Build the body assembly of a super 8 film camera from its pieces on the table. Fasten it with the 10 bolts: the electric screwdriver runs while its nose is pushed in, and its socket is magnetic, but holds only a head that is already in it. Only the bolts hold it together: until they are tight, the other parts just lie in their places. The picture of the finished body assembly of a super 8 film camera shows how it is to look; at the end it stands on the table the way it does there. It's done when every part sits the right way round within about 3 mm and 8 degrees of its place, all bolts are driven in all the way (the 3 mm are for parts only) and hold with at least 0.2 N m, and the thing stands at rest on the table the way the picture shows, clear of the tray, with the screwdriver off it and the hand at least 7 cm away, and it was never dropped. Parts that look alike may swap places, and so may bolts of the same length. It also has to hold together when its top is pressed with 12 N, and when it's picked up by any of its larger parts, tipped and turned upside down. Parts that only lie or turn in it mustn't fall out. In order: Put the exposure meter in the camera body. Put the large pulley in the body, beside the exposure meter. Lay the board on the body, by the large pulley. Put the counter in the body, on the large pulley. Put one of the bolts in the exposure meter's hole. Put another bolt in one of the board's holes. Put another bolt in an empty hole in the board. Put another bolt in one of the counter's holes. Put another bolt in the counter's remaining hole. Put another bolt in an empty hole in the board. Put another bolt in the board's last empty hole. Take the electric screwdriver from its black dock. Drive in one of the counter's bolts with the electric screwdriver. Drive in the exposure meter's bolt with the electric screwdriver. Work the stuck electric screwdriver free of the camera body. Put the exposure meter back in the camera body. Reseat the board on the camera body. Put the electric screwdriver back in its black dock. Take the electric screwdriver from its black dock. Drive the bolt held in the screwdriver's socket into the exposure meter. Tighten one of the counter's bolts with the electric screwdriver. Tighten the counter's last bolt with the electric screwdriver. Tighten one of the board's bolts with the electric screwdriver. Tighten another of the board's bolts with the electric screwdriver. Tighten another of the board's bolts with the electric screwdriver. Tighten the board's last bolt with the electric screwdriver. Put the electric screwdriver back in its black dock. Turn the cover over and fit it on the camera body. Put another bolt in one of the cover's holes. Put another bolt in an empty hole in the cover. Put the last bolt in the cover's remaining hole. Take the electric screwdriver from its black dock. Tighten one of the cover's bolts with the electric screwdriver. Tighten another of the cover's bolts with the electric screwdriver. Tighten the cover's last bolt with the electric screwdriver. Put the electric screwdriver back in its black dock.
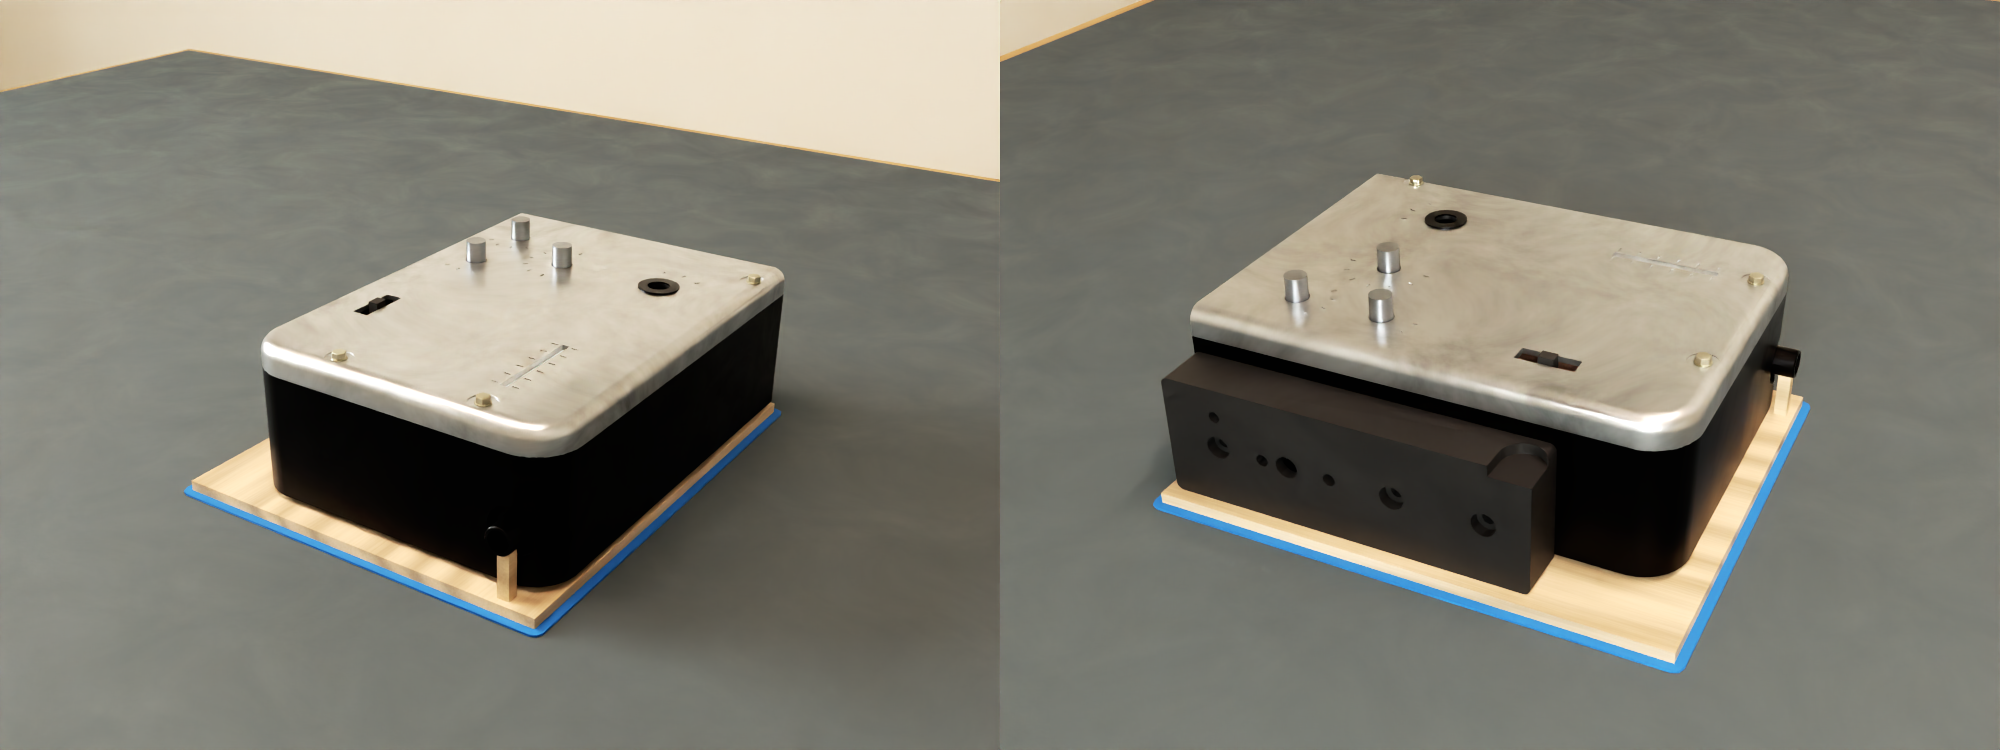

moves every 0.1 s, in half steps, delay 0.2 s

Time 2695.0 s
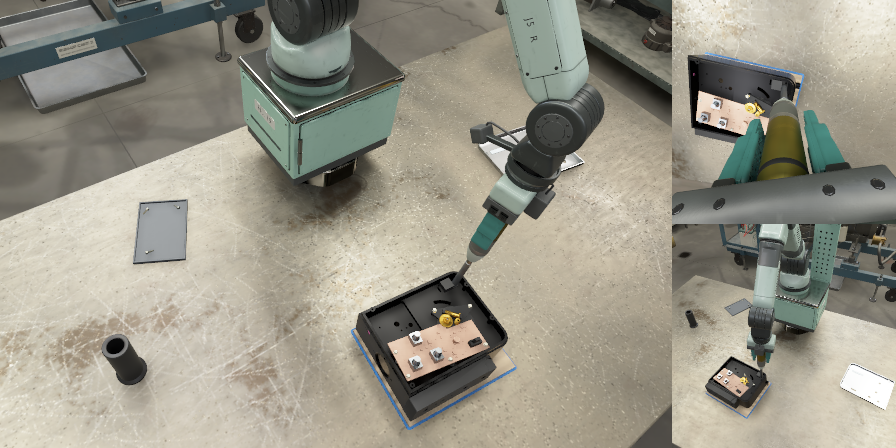C553 R571656364490599496564509577042e536540408

hold
hold
R500500500500500500460
R500500500500502500460
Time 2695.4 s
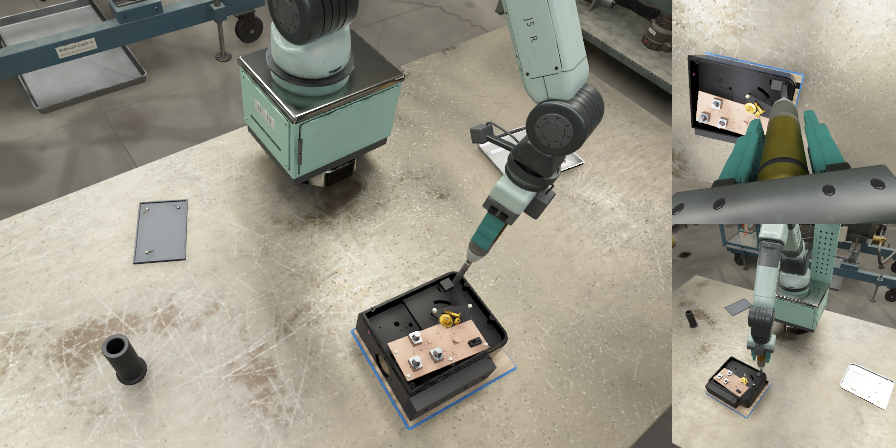C553 R571656364490599496564509577042e536540408

R501500502500502500460
R501500502500500500490
R503500501500500500490
R502500499499500498490
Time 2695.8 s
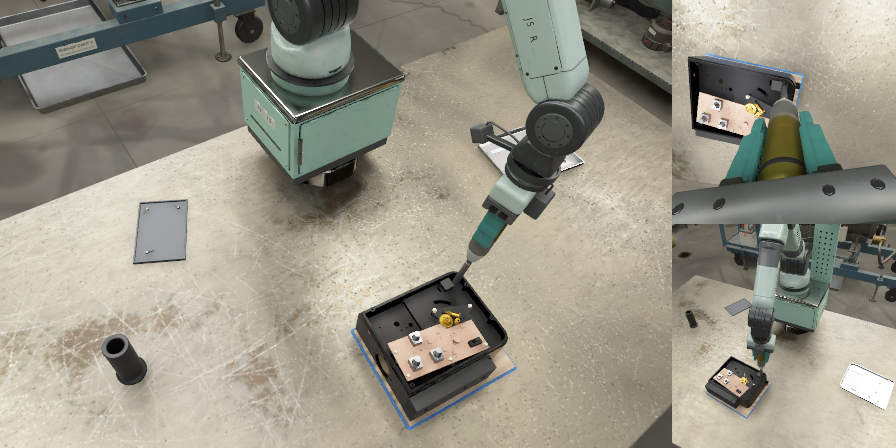C553 R571656364490599496564509576034e536540408

hold
hold
hold
hold
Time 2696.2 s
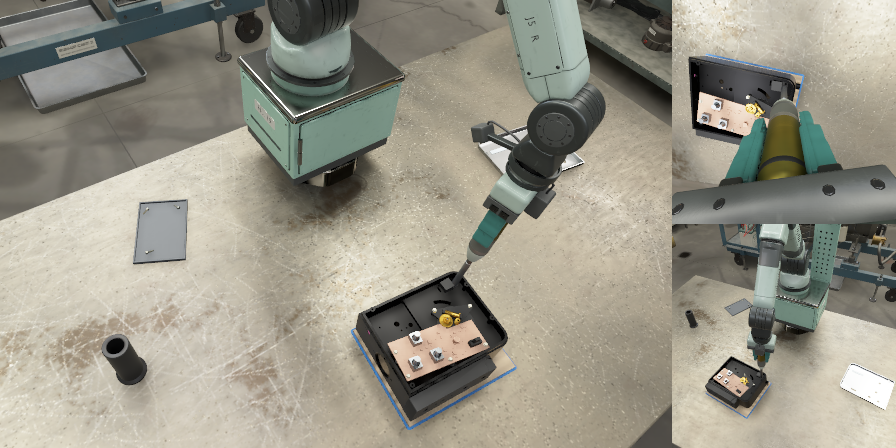C553 R571656364490599496564509576034e537540408

hold
hold
hold
hold
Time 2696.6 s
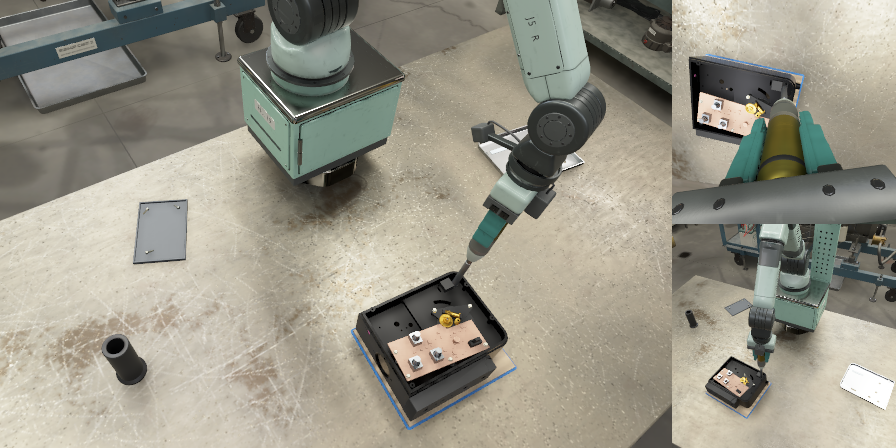C553 R571656364489599496564510576033e537540408

hold
hold
hold
R500502500499500498490
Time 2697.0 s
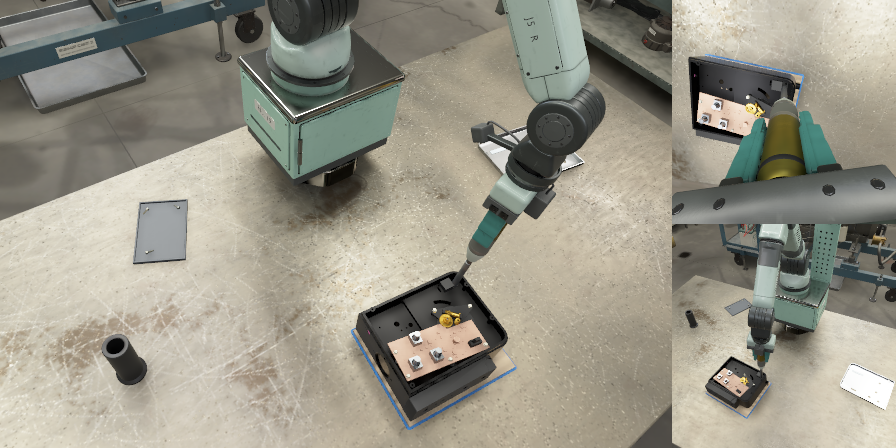C553 R571655364490599496564509576033e536540408

R503502501499500498467
R500502500499500498500
hold
hold
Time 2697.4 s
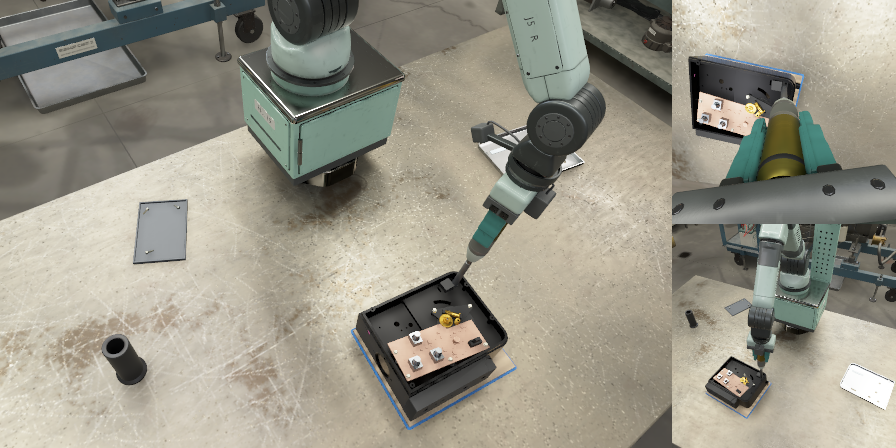C553 R571655364490599497565509576033e536540408

hold
hold
R503502501
hold
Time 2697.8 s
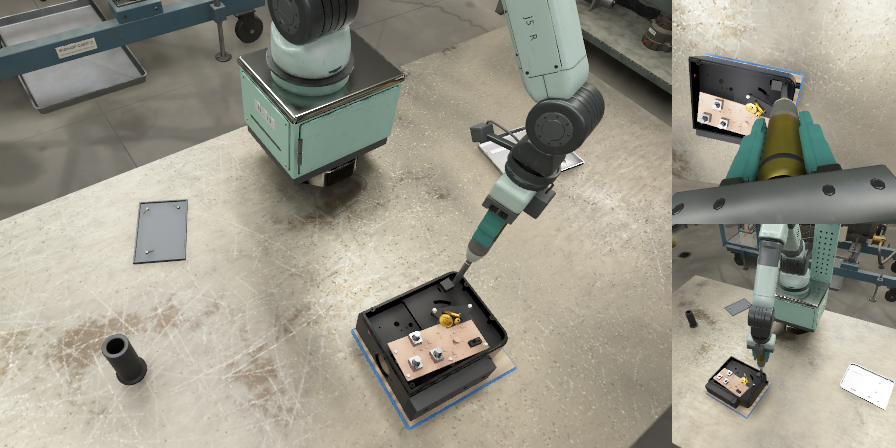C553 R571655364490599496564510576033e537540408

hold
hold
hold
hold
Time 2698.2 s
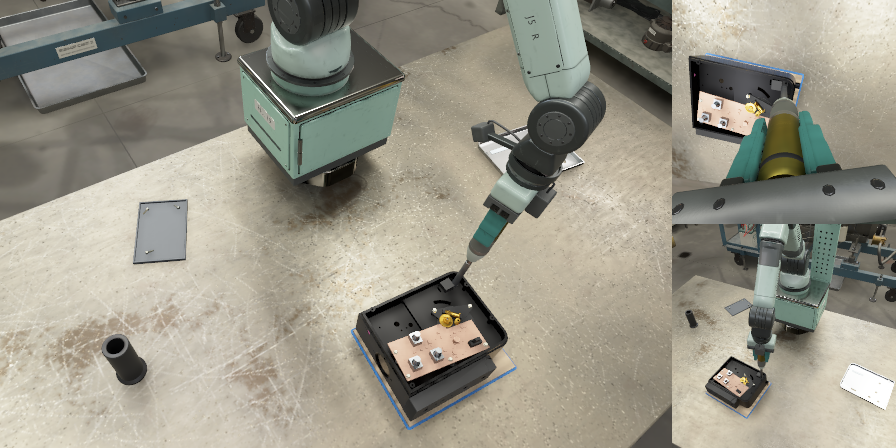C553 R571655364490599496564509576033e537540408

hold
hold
hold
hold
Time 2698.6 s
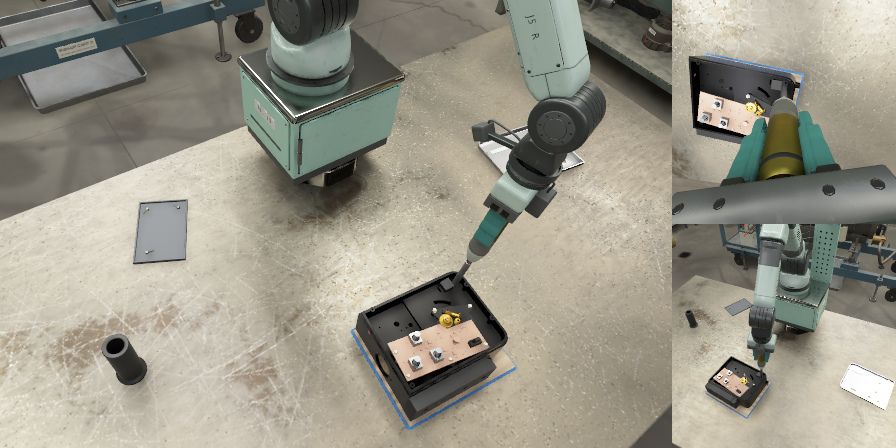C553 R572655364489599495564511576033e537540408

hold
hold
R501502502
R503502505497500502500
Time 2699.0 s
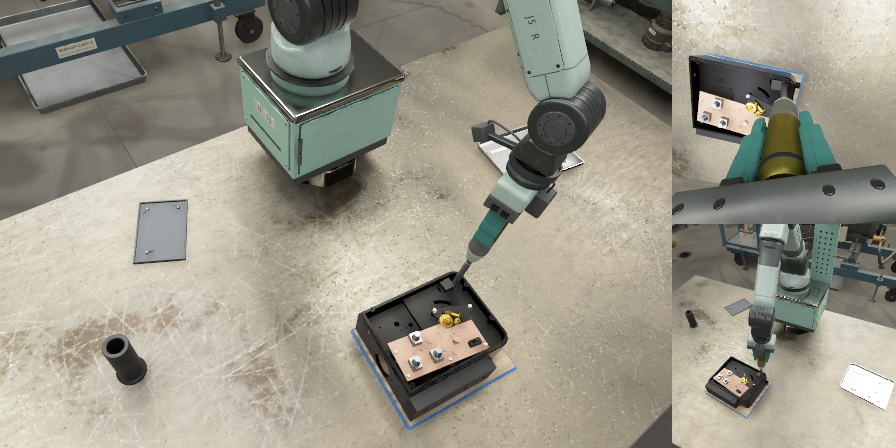C553 R571655364490599496564509576033e537540408

R503502505496498500500
R501500506496500500500
R504500510494498501500
R497500507496500498500
